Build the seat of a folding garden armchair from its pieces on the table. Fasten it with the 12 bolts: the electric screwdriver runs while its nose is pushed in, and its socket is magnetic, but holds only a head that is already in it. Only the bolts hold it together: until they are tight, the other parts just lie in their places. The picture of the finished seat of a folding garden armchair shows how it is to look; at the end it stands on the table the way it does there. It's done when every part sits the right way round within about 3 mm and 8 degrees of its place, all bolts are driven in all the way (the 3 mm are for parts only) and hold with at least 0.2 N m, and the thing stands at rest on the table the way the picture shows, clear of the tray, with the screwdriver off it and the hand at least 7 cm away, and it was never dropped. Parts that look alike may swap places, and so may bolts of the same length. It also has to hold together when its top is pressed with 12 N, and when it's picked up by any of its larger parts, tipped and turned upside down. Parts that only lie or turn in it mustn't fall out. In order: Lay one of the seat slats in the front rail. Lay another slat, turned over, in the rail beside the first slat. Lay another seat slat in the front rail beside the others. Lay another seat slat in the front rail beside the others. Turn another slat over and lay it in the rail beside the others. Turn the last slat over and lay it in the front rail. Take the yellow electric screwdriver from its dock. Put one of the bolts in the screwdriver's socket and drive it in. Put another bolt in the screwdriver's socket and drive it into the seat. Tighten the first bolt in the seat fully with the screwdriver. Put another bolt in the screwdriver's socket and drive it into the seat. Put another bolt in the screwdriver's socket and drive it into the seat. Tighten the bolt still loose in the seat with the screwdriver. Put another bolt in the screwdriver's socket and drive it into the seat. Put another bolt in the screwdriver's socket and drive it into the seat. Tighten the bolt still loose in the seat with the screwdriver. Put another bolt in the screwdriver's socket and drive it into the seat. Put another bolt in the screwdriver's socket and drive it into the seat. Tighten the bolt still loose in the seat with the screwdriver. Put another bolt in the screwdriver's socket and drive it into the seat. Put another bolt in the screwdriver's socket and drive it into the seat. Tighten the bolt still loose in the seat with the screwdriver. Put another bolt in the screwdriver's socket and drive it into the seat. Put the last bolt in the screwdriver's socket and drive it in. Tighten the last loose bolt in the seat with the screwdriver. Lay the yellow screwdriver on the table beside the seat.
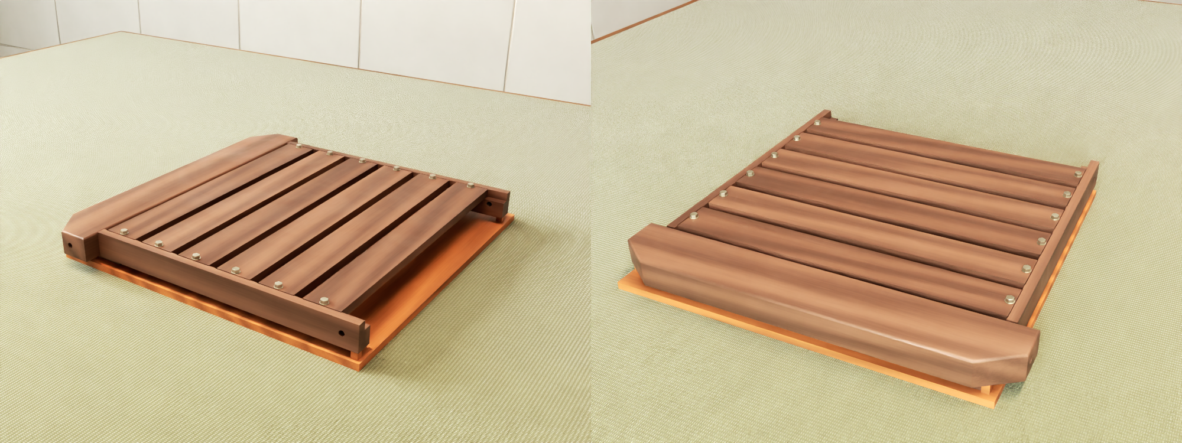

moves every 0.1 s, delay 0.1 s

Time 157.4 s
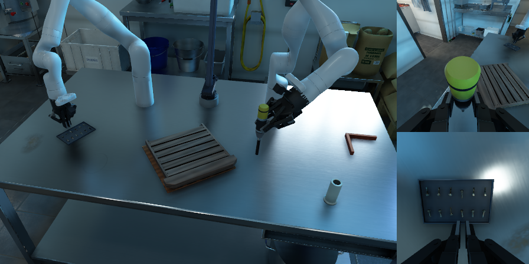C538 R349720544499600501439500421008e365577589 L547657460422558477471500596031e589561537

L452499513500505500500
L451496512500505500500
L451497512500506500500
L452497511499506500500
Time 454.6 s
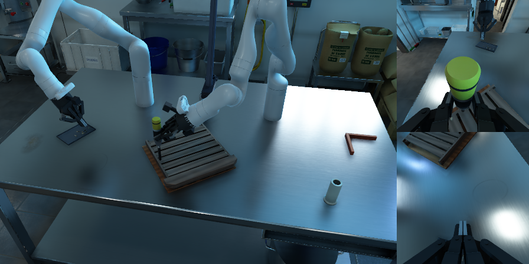C538 R382701518552585491459515410000e351589591 L463688484419558507509500600031e557579517

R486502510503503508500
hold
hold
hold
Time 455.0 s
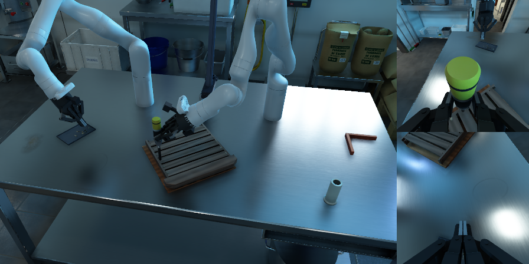C538 R378702521546589492456515412000e354586591 L463688485419558507509500600031e557579517

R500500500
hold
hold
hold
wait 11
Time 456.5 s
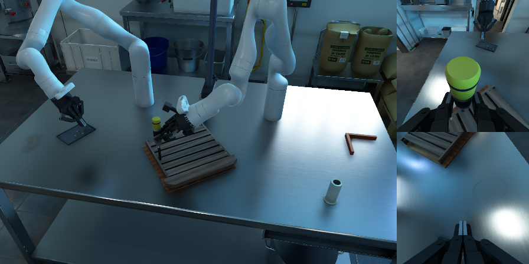C538 R378702521546589492455515412000e354586591 L463688485419558507509500600031e557579517

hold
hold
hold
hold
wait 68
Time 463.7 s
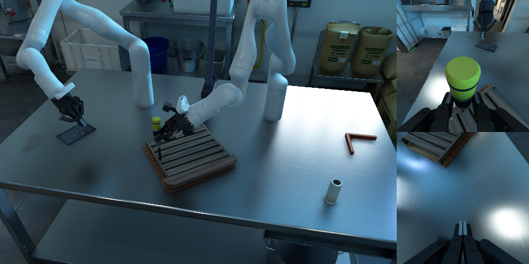C538 R378702521546589492455515412000e354586591 L463688485419558507509500600031e556579517

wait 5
R499500501500500501500 L500500500
R495499505501500502500 L501501500
R489500510502501505509 L501502500
R482504514503503509500 L502503500
R478509517504504512500 L502505500
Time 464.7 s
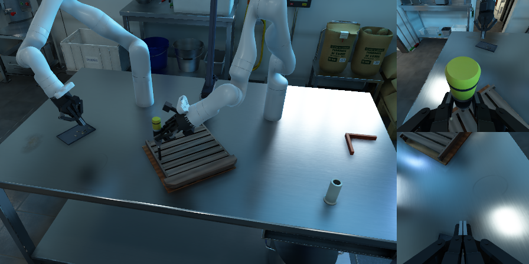C538 R375702524541591493454514412000e357582592 L463688485419558507509500600031e557579517

R474510520505505515500 L502508500
R472511522505506517500 L502509500
R472513522505506518500 L502508500
R476518520504505517500
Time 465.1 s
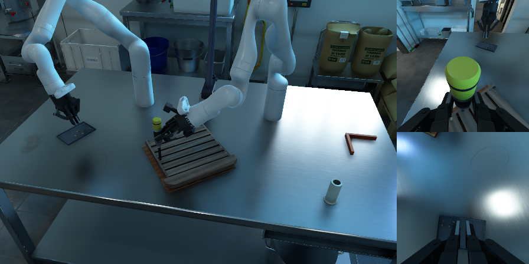C538 R364707532520598497444509417008e366575591 L463688485419558507509500600031e557579516

R483522514503505515500 L501507500
R491525508502504512500
R496522502501502507500 L501507501
R499517500501501503500
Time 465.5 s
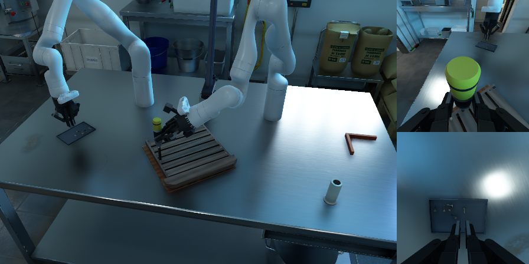C538 R357716537501600500438501421008e370574583 L463689485419558507509500600031e557579516

R500512500
R501507500
R501503500 L501506501
hold
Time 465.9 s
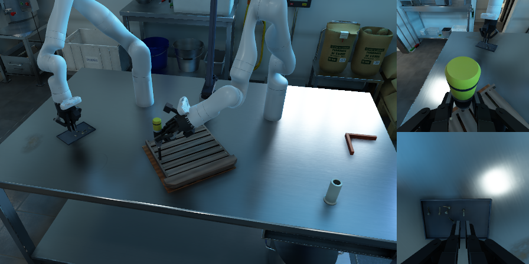C538 R357721537500600501438501422008e370575580 L463689485419558507509500600031e557579516

hold
hold
hold
L501507500
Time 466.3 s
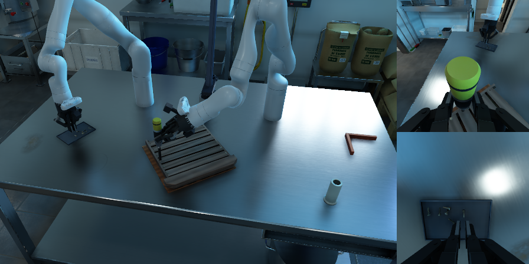C538 R357721537500600501438501422008e370575580 L463689485419558507509500600031e557579516

hold
hold
hold
L501506501
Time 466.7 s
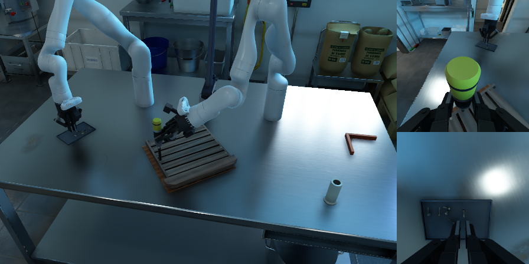C538 R357721537500600501438501422008e370575580 L463689485419558507509500600031e557580516

hold
hold
hold
hold
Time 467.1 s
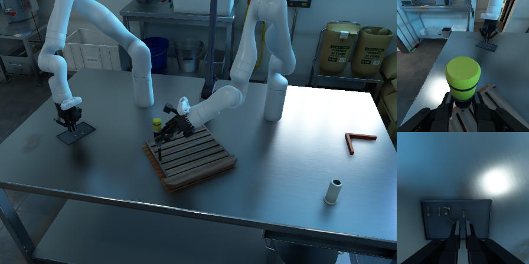C538 R357721537500600501438501422008e370575580 L463689485419558507509500600031e557579516

hold
L501504501
L501502500
L500500500
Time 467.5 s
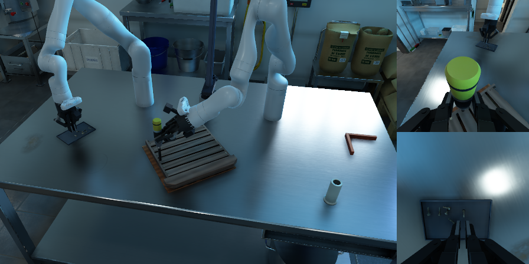C538 R357721537500600501438501422008e370575580 L463689485419558507509500600031e557579516

L500500500
L500500500
hold
hold
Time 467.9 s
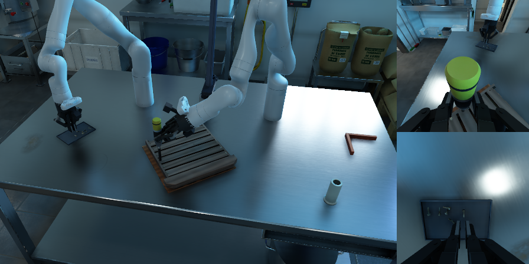C538 R357721537500600501438501422008e370575580 L463688485419558507509500600031e557579516

hold
hold
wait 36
R500501499 L501502500
R501503497 L501505501
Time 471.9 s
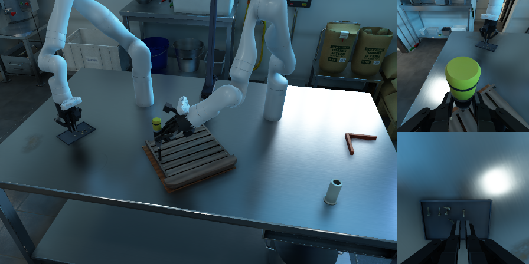C538 R357721537500600501438501422008e370575580 L463688485419558507509500600031e557579516

R502505497 L502507501
R502506497500499501500 L502509501
R501506498 L502508501
R502506498 L502508501
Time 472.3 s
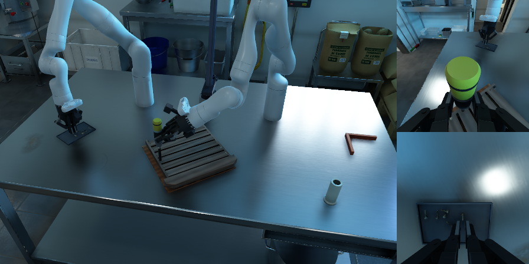C538 R358723536499600501439500421008e369577577 L463690485418557507509501600031e557580515

R500505499
R501505499
R500504499
R500503499 L501507501
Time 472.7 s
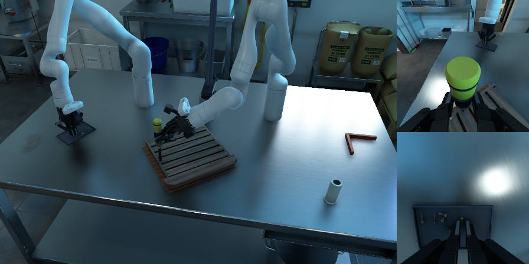C538 R358725535499600501439500421008e368578576 L463690485418557507509501600031e557580515

R500503500
R500503500
R500502500
L502507501
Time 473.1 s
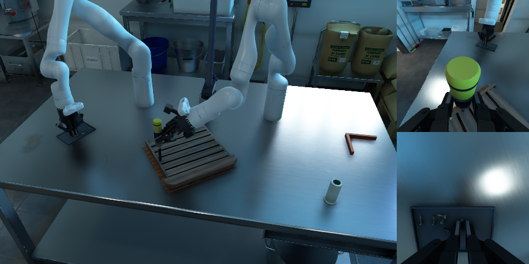C538 R358726535499600501439500421008e368578575 L463690485418557507509501600031e557580515

R499501500 L501508501
R500501500500500500495
hold
L502508501
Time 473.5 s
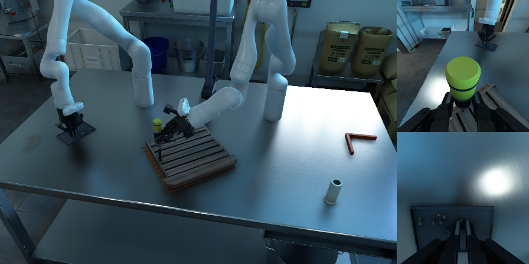C538 R358726535499600501439500421002e368578575 L463690485418558507509501600031e557580515

hold
hold
hold
hold
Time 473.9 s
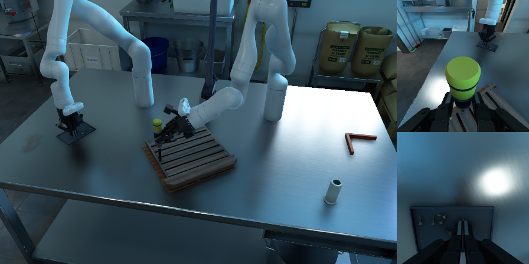C538 R358726535499600501439500421002e368578575 L463690485418557507508501600031e557580515

hold
hold
hold
hold
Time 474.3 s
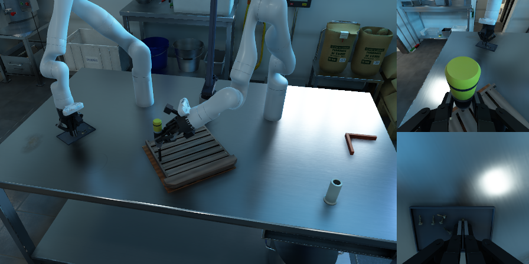C538 R358726535499600501439500421002e368578575 L463690485418557507509501600031e557580515

hold
L502507501
L501505501
L500502501
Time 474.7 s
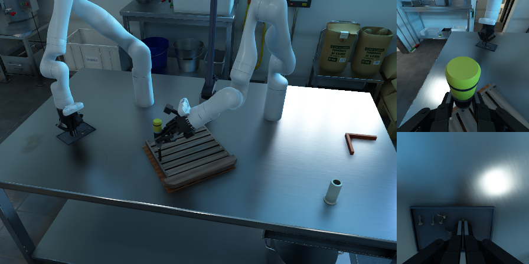C538 R358726535499600501439500421002e368578575 L463690485418557507509501600031e557580515

L499500500
L500499500
L500498500
L499499500
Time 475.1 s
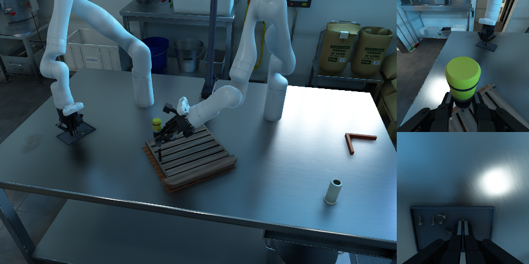C538 R358726535499600501439500421002e368578575 L463689485419558507509500600031e557579516

L500498499
hold
L501497499
hold
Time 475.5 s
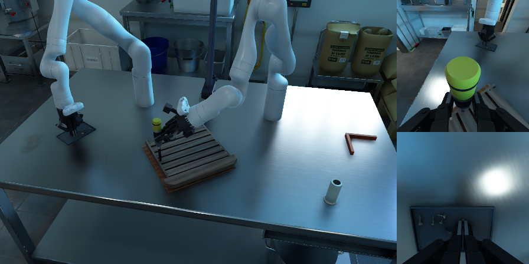C538 R358726535499600501439500421002e368578575 L463689484419558507509500600031e557580516

L500497499
L499496499
L499496500
L500496501
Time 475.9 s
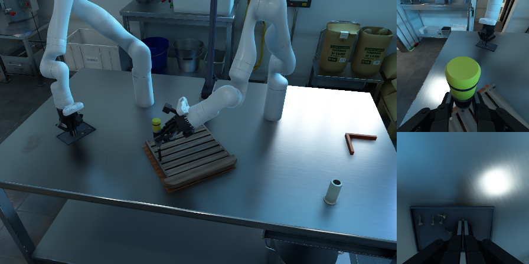C538 R358726535499600501439500421002e368578575 L462688484419559508509499600031e556579516

hold
L501500501
hold
hold
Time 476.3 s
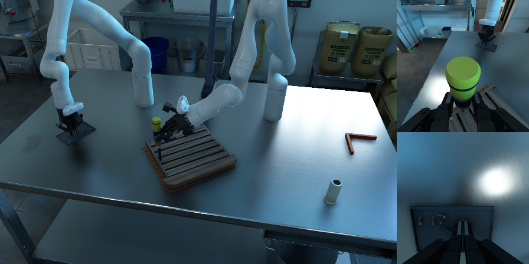C538 R358726535499600501439500421002e368578575 L463688484419558507509500600031e557579517

hold
hold
hold
hold
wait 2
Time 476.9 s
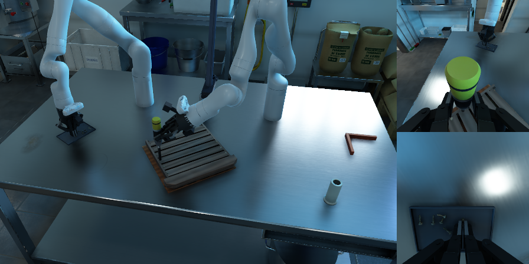C538 R358726535499600501439500421002e368578575 L463688484419558507509500600031e557579517

hold
hold
hold
hold
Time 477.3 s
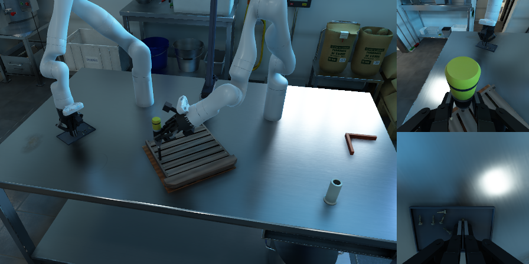C538 R358726535499600501439500421002e368578575 L463688484419558507509500600031e557579517

R500500500
R500499500 L500498501
R500496500 L500496501
R501492500 L500493501
R500490500 L501492501
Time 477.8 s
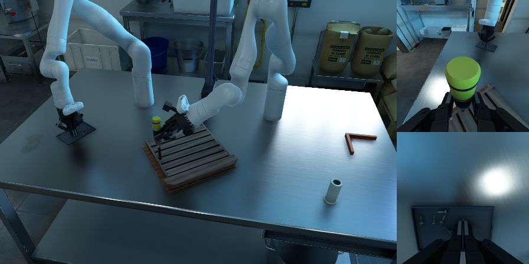C538 R358725535499600501439500421002e369577576 L463687485419558507509500600031e557578517

R501488501 L503489502
R500484500500500499500 L509489505500501500500
R502475498499500498500 L520491509500503500500
R505469496499499495500 L532495514500505500500
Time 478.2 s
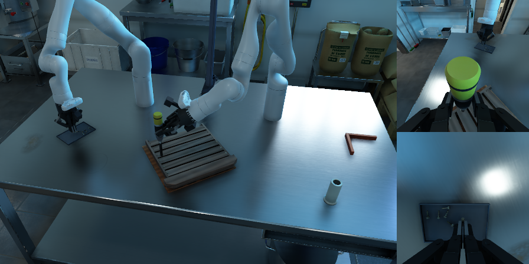C538 R359718535500600500439500421002e371574581 L467683487420559509511500599031e560575520

R510466490498496490500 L541496519500507501500
R517470486497495484500 L545497523500508500500
R523478483496494482500 L547499523501509500500
R527487482496494482500 L546501523501509500500
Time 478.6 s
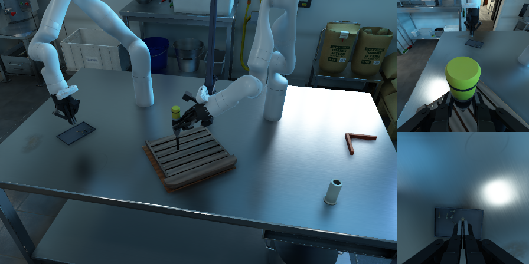C538 R365705530518598497445507417002e368574590 L485682496421559516521501598031e570570523

R528493481496495483500 L546502523501509500500
R528495480495495483500 L545502524501510500500
R529496479494495482500 L546500522500509500500
R529497479494495482500 L545500521500509500500
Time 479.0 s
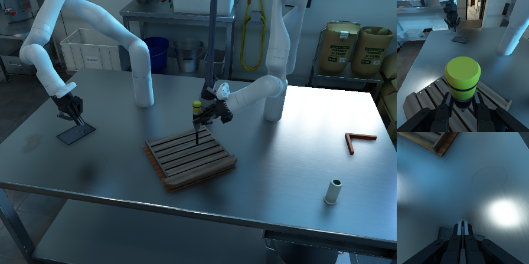C538 R377702522541591492454514412002e357583591 L504682505423559526533501594031e578568523

R528498479494495483500 L540501518501507500500
R527498480494495483500 L533504515501506500500
R526498481493495483500 L523508511
R526498482493496484500 L513510507501503500500
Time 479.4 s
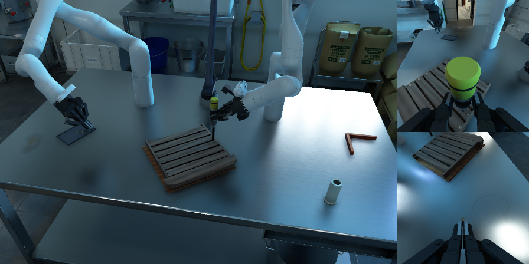C538 R389700513563577489464516408002e346596589 L518684511425558532540501592031e583568523

R525498482493496484500 L505509505
R524498481493496484500 L502506502
R524498481492497483500 L500503501
R524497481492497484500
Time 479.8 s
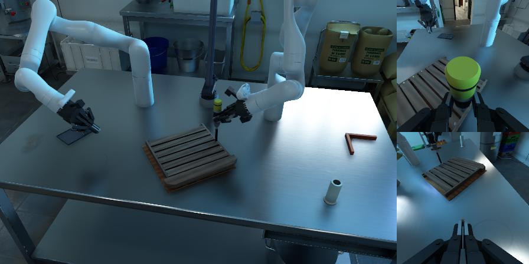C538 R399699506579559486473513405002e337612585 L520687513426558534542500591031e584570520

R526497482492497484500
R528496481492497484500
R529497482492498484500
R530495481491499484500
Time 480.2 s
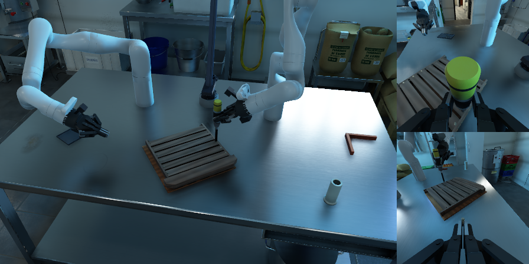C538 R411697498591538484480507402002e331631580 L519687513426558534542500591031e583570520

R533497481491499484500
R534499482492499485500
R533502486494499488500
R529504490496500492500
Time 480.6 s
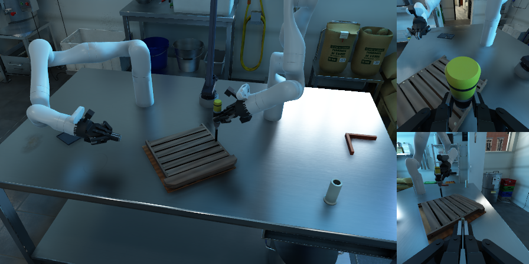C538 R425697491597516483482500402002e329651574 L519687513426558534542500591031e583570520

R523503494
R517502496499501499500
R510501498
R506501500
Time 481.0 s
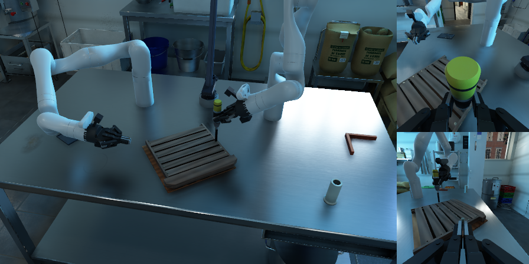C538 R433698489598512482482499402002e330656571 L519687513426558534541500591031e583570520

R502499500500500500500
hold
hold
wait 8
L501501502
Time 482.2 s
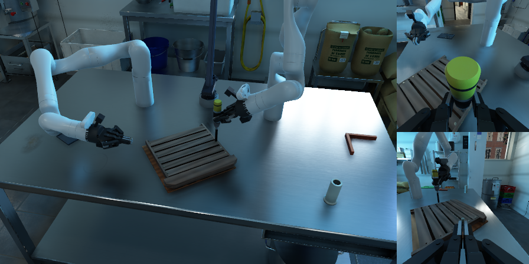C538 R433698489598512482482499402002e330655570 L519687513426558534541500591031e583570520

L501502503
L501502502
L500501500
L501501500
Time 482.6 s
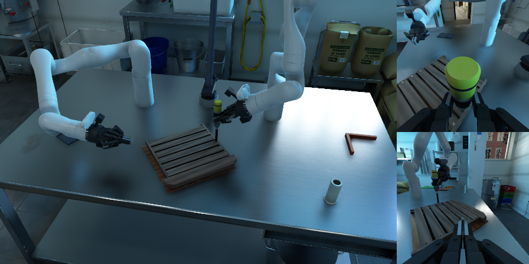C538 R433698489598512482482499402002e330655570 L520688513426558534541500591031e584570520

hold
L501501500
hold
L501502501
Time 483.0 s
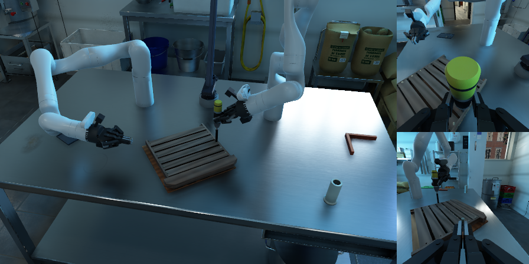C538 R433698489598512482482499402002e330655570 L520688514426558534542500591031e584570519

L501504501
L502505501
L501506500500500499500
L501506500
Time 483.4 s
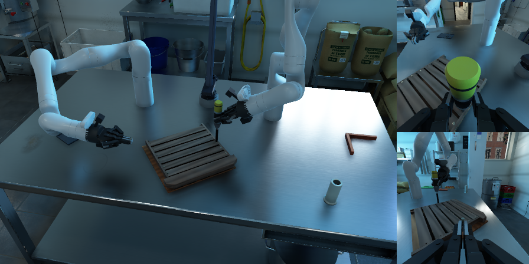C538 R433698489598512482482499402002e330655570 L520689514426558533541501591031e584570519

L500506501
hold
hold
hold
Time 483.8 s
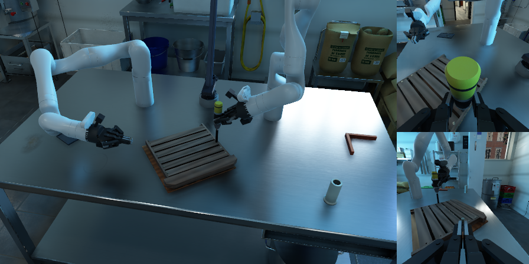C538 R433698489598512482482499402002e330655570 L520689514425558533541501591031e584571518

L501504500
hold
hold
L501504501
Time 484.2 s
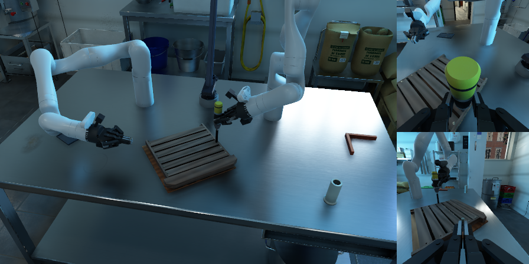C538 R433698489598512482482499402002e330655570 L520689513425558533541501591031e584571518

hold
hold
hold
L501504500
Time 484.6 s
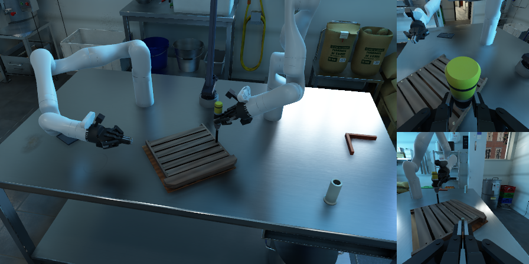C538 R433698489598512482482499402002e330655570 L520690514425558533541501591031e584571518

hold
L501505501
hold
hold
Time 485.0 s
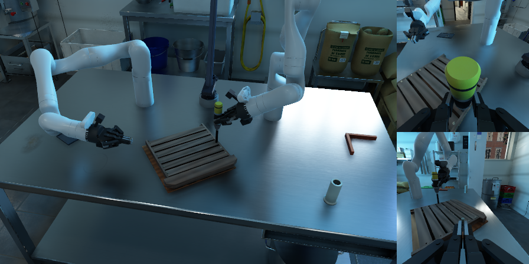C538 R433698489598512482482499402002e330655570 L520690514425558533541501591031e584571517

hold
hold
hold
hold
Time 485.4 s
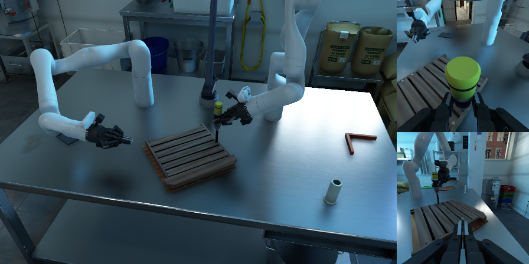C538 R433698489598512482482499402002e330655570 L520690513425558533541501591031e584571517

hold
hold
hold
hold
